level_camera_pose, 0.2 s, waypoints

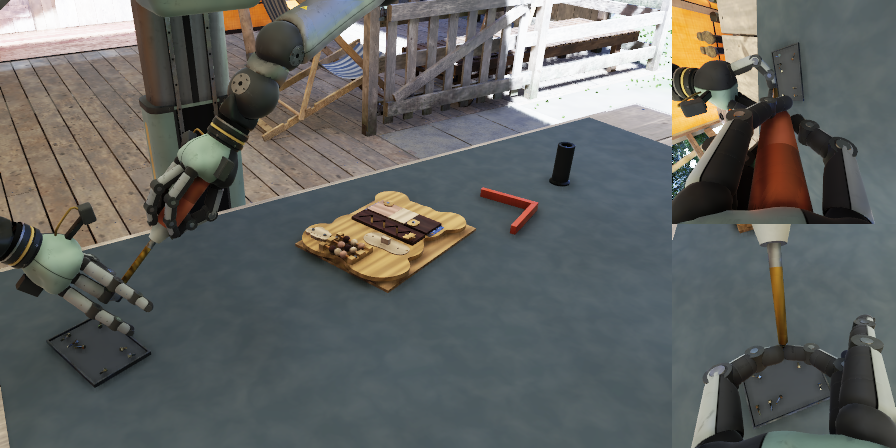R -331 542 750, 60 71 37, 52 0 -85, 0, tips 0 -8 128, 23 85 143, 0 6 130, -23 78 145. L -251 456 800, -55 76 -35, 65 65 41, 27, tips 0 15 144, 23 0 146, 0 -30 147, -23 -1 146. Base. Camera 644, 0 50 87, 100 0 0
R417636437560571537552500415000t500500500i500500500m500500500r500500500 L437614450445576465565565541027t500500500i500500500m500500500r500500500 B500500500

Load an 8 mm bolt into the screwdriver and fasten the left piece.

R417635437t500504497i500505497m500495497 L437614450445576465565565541012t500483492i500499500m500527491r500501500
